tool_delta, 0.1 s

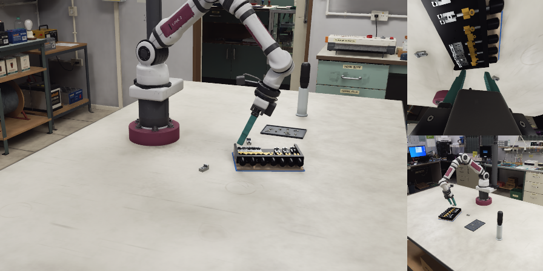R 120 455 1287, -39 92 9, -24 0 -97, 44. Camera 532, 0 33 94, 100 -1 0

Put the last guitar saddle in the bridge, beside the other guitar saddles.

R469534513508499519507
